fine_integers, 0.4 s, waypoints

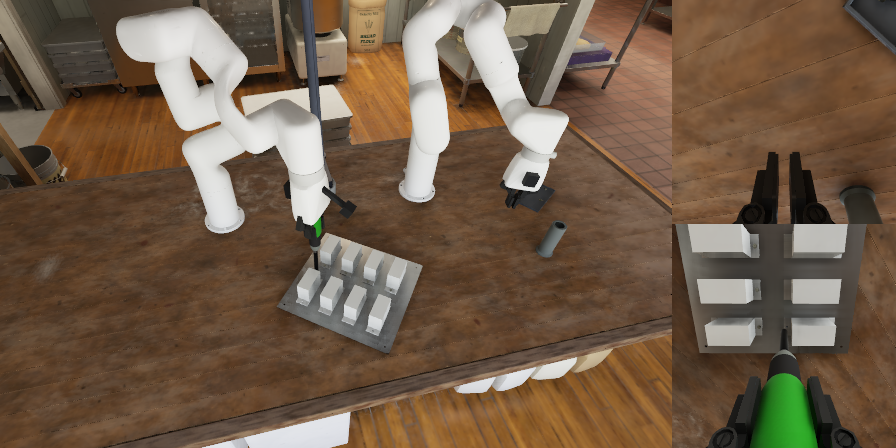R 363 -84 980, 3 5 -100, 79 -61 0, 34. L 259 556 847, 8 -13 -99, 36 93 -9, 8. Camera 989 -172 1624, -68 16 -71, 22 98 0
36291,-8367,97959,-27909,-13729,-809,3374,25852,55600,84705,5560,29799,-1663,800

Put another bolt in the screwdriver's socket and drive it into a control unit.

36300,-8358,98048,-27907,-13732,-802,1,22798,60507,84691,-3813,30618,-802,900
